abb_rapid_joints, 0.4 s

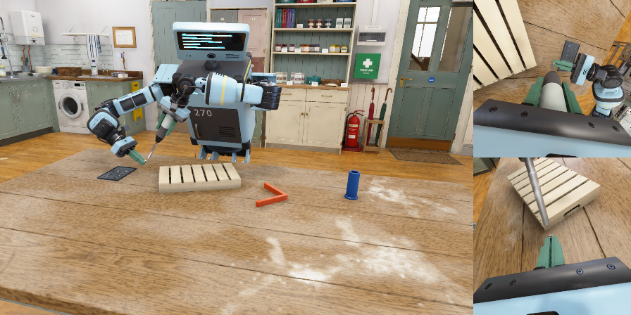R joints 82 56 -62 99 115 -61 113, 500 -186 62, -2 78 -62, 100 2 0, 2. L joints 123 16 -83 93 100 -67 76, 499 -80 208, 0 -51 -86, 1 -86 51, 35. Torso joints 359. Base. Camera 1623 489 491, -93 -22 -31, -24 97 2
T_ROB_R: MoveAbsJ [81.7,56.4,-61.5,99.0,115.3,-60.7,113.5], vmax, fine, tool0;
T_ROB_R: g_MoveTo 1.8;
T_ROB_L: MoveAbsJ [122.8,16.1,-83.1,92.6,99.7,-67.5,76.4], vmax, fine, tool0;
T_ROB_L: g_MoveTo 35.3;
Set_torso [358.8];
Set_base [0.0,0.0,0.0];

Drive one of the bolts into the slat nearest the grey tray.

T_ROB_R: MoveAbsJ [81.9,55.7,-61.8,99.6,114.3,-60.1,114.6], vmax, fine, tool0;
T_ROB_R: g_MoveTo 0.4;
T_ROB_L: MoveAbsJ [122.8,16.1,-83.1,92.6,99.7,-67.4,76.4], vmax, fine, tool0;
T_ROB_L: g_MoveTo 25.4;
Set_base [0.1,0.1,0.0];
